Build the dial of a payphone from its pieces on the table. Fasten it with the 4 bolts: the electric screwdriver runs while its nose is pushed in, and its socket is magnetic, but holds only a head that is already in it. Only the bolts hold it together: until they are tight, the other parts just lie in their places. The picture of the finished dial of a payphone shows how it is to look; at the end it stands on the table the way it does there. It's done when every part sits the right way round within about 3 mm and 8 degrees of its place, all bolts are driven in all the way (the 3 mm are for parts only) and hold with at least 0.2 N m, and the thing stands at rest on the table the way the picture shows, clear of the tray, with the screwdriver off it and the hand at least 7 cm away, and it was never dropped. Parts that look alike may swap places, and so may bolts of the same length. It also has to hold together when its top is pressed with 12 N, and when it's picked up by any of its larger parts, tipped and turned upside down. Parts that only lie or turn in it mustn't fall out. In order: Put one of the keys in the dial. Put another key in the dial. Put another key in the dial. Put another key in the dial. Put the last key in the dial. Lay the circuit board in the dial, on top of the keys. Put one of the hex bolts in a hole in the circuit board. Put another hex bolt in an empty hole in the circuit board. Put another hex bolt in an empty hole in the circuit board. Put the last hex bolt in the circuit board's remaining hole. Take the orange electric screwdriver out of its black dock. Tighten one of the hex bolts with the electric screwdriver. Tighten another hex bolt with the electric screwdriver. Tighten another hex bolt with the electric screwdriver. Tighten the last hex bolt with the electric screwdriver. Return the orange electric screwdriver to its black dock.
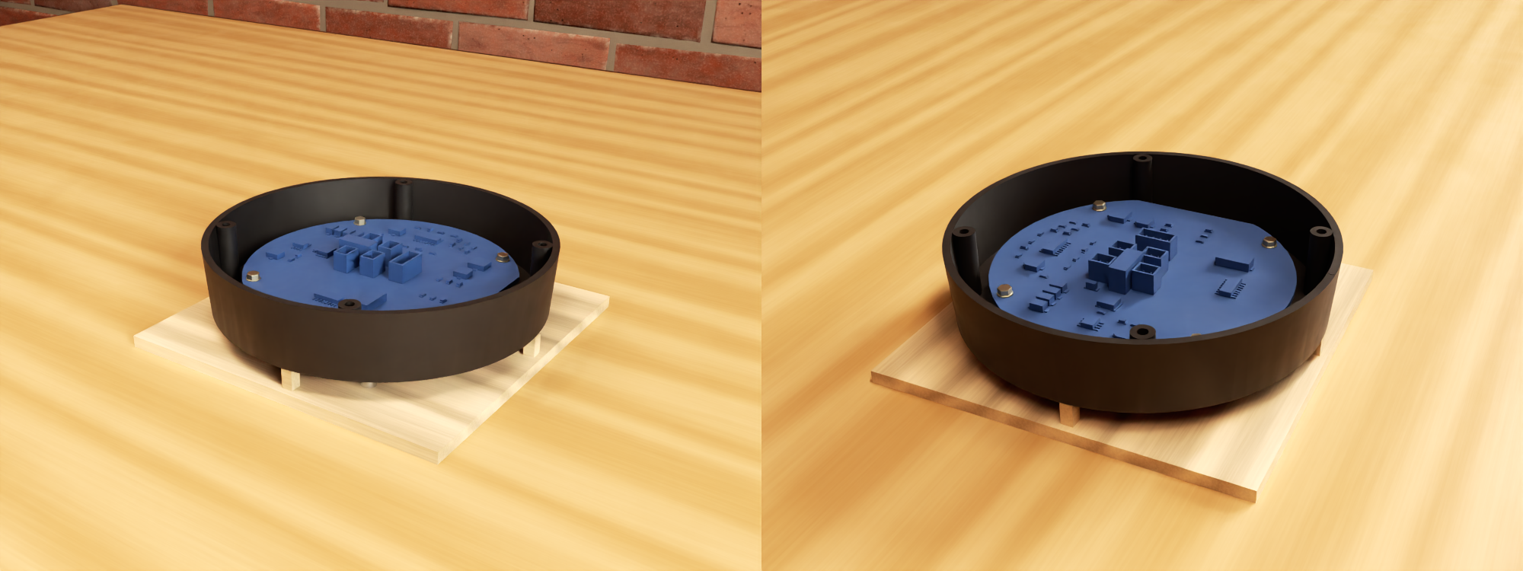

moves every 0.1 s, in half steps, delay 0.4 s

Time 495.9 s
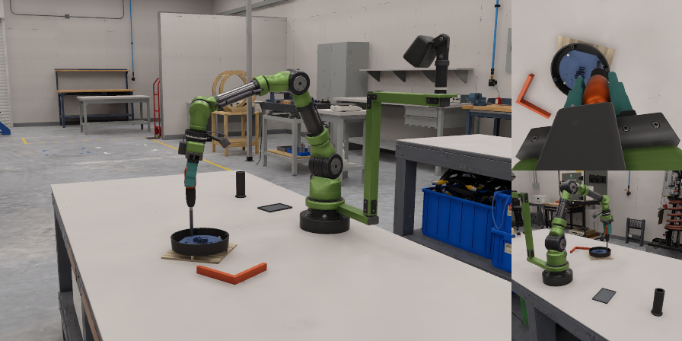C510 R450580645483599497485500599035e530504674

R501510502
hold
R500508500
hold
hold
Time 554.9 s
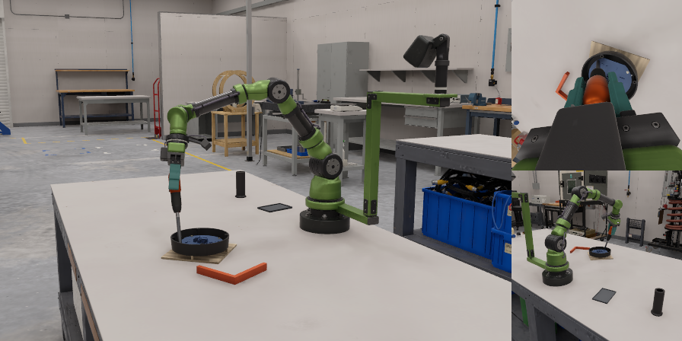C510 R440582638496592462487538592035e516510678

R514426492524510505500
R521420502530512508500
R526430518534516510500
R530448535534518510500
R531468552526518506500
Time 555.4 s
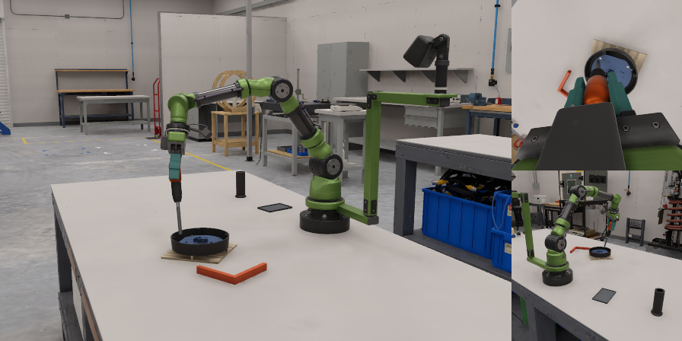C510 R441572637494595470490530595035e518509677

R524482567515518504500
R521490583508518501500
R521492596503520500500
R522494601500524500500
R522494601500524500500
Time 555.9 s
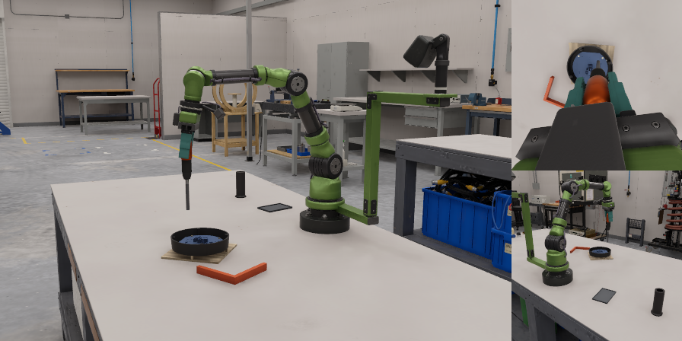C510 R449558646484599499504502600035e529504675

R520494599502524499500
R520494599502524499500
R519494600500526500500
R520494599500526500500
R520492602500526500500
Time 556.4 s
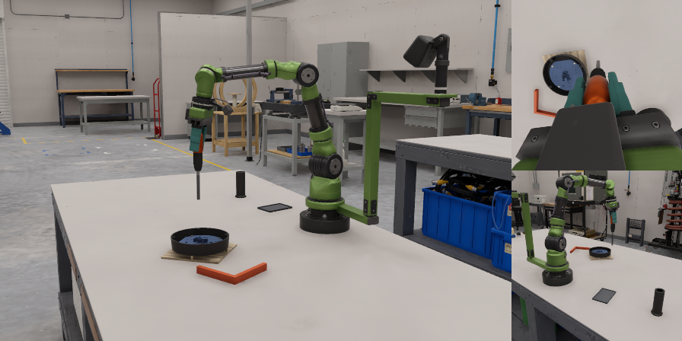C510 R454556672484599504524500597035e539498685

R520492602500528500500
R520494602500528500500
R520494602500526500500
R522494601500526500500
R522496601502528499500
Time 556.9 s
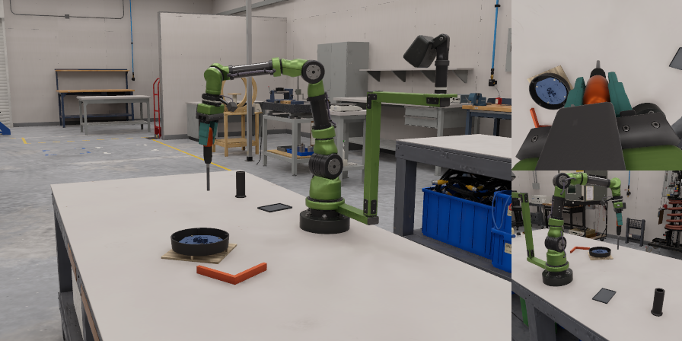C510 R460555700485599508547500588035e545496693

R519496600502528499500
R520496599500526500500
R520494599500526500500
R520492599500526500500e462508498
R520492599500526500500
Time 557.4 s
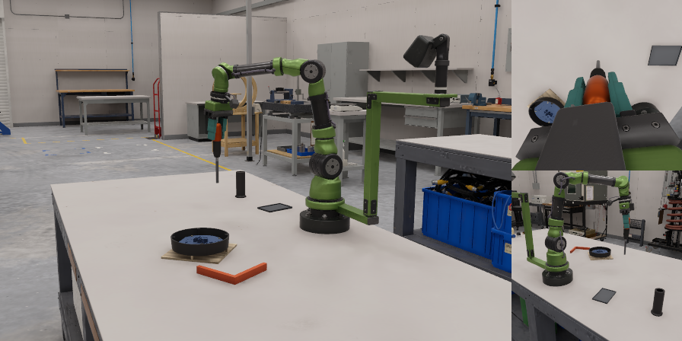C510 R465554728488599511569500573035e547496697

R520494599500524500500
R522494601503524500500
R520494599503524500500
R520494599500524500500
R522494601500522500500
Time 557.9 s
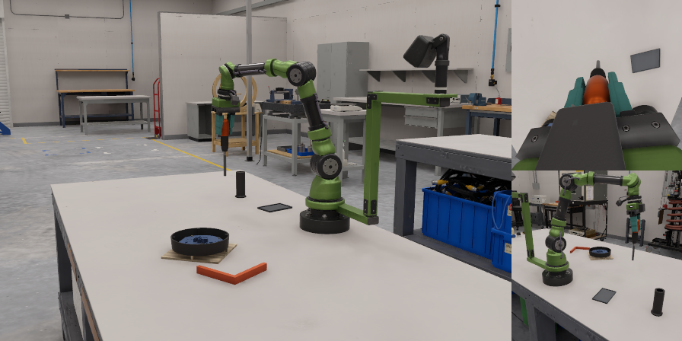C510 R471553755491599513584500554035e537498698

R522494601500522500500
R522496601502520499500
R520498599503518500500
R518500596501518502500
R517504587500516500500
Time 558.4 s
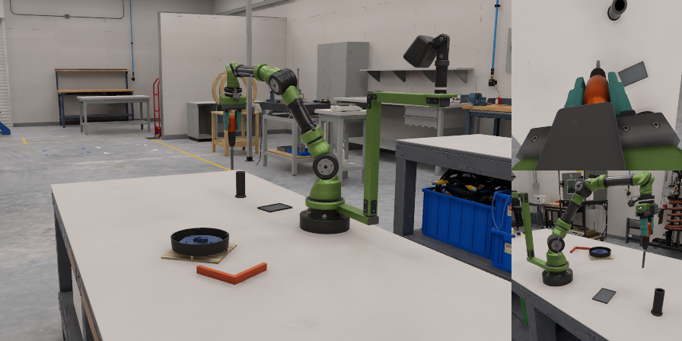C510 R477551783495599515594500534035e523504708

R513510575500512500500
R510516557e492544553
R508520541503504500500
R503520525
R502520513e490510503
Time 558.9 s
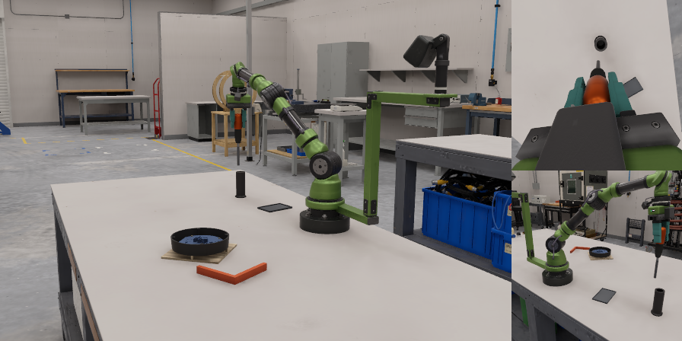C510 R482552808497599515598500518035e515517730

R501516504
R500510500
hold
R500500500
hold
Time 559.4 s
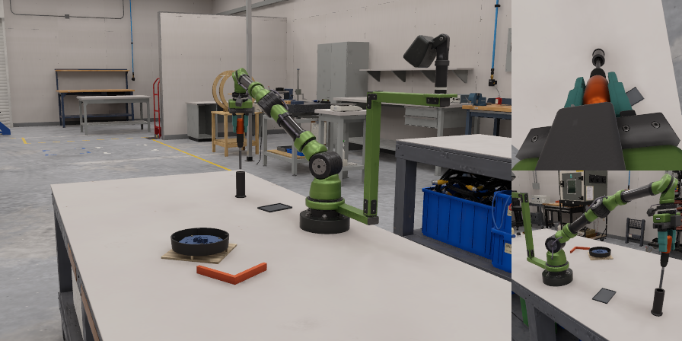C510 R484558817498599516599500515035e514525739

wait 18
R500500500
R500510500
R502522499
R502536499
R502546499
R499550498
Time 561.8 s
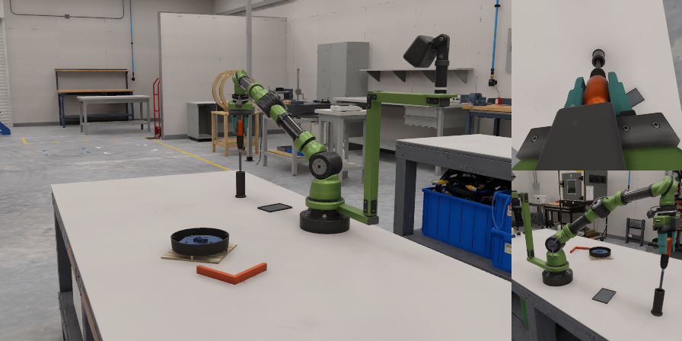C510 R483560817498599516599500515035e513525738

R500550500
R500548500
R502542499
R499534498
R500526500
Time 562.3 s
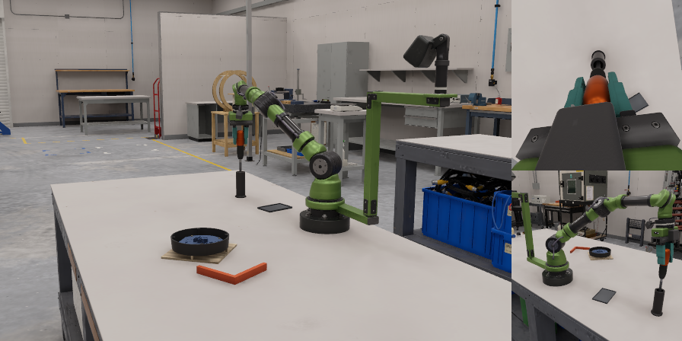C510 R484571817498599516599500515035e510525734

R500520500
R500514500
R500512500
R502510499
R500510500
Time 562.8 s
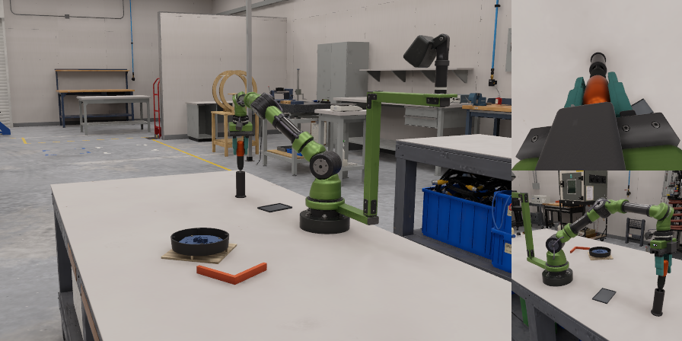C510 R484582817498599516599500515035e507526733

R498508501
R500506500
hold
hold
hold
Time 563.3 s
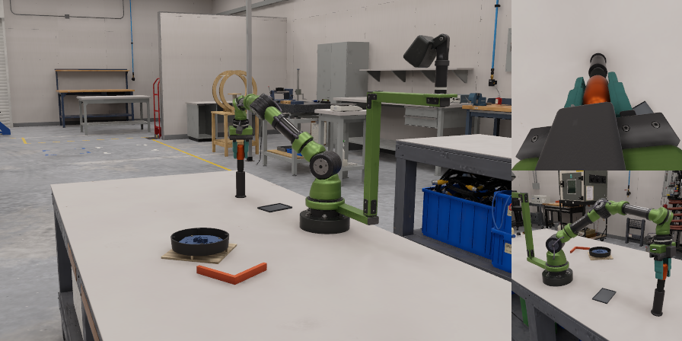C510 R484585817498599516599500515035e507527733

hold
hold
hold
R500500500500500500519
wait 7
R499492498
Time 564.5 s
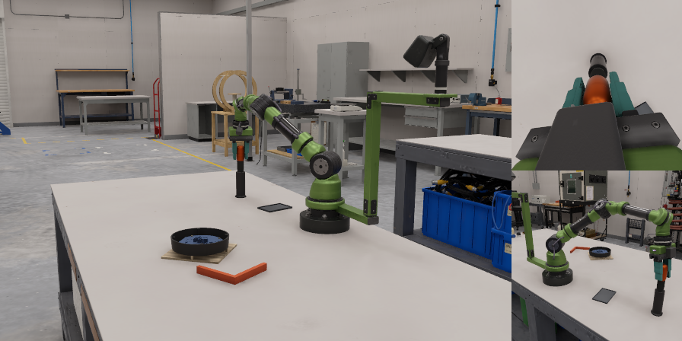C510 R484586817498599516599500515046e506527733

R499478496
R501460494
R501446492e506488495
R503442490
R501448492
R502458496
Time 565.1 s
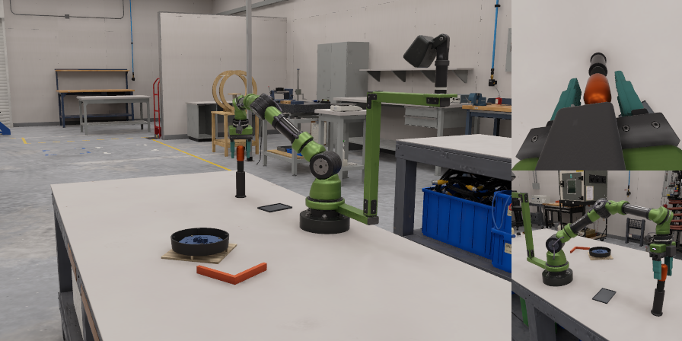C510 R484584816498599516599500515054e507526732

R500468497
R499478498
R500490500
hold
hold
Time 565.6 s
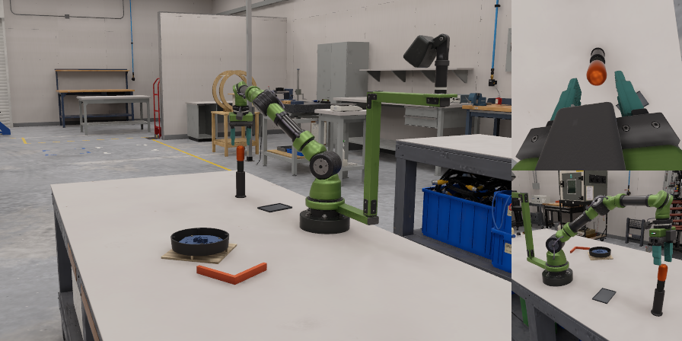C510 R484570814498599516599500515054e509523732

hold
hold
R500500500
hold
hold
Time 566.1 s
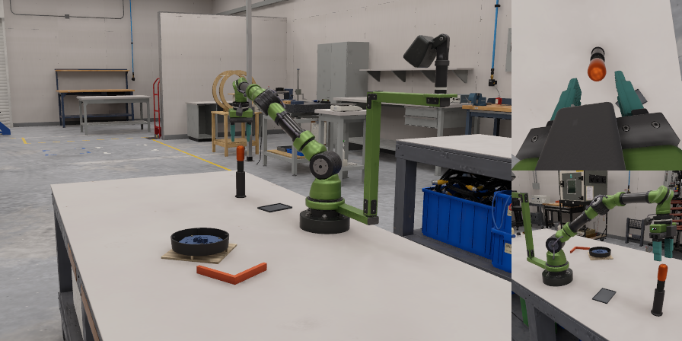C510 R484567814498599516599500515054e510523732

hold
hold
hold
hold
hold
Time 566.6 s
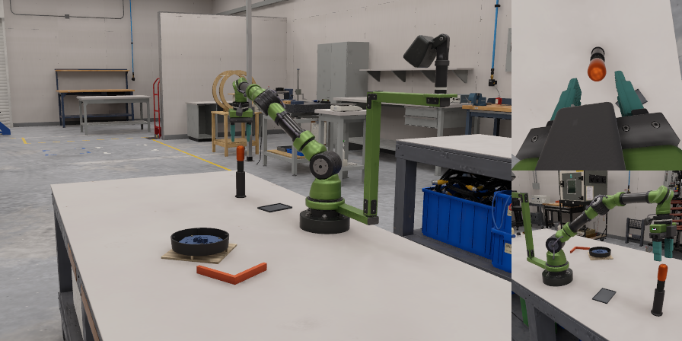C510 R484567814498599516599500515054e510523732

done
